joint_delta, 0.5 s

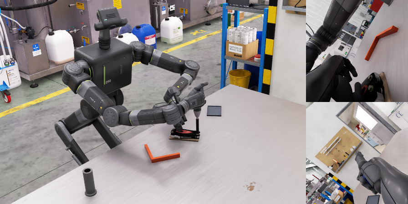R joints 70 -2 -21 49 110 -72 12, 601 92 247, -61 79 6, 79 60 11, 0, tips 55 100 78, 21 40 76, 5 37 74, -11 35 73, -29 51 80. L joints 75 36 -85 108 6 -38 44, 578 0 43, 61 -14 -78, -44 76 -48, 6, tips 17 -32 106, 18 -62 108, 7 -43 74, -10 -40 66, -21 -39 59. Torso joints 179. Base. Camera 1614 -1186 973, -64 63 -44, 72 70 -5

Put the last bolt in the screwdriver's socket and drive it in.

R498499502491501496489500t500500500i500501499m500501497r500502498l500500499 L497500501497497503501502t500502501i500500500m500500500r500500500l500500500
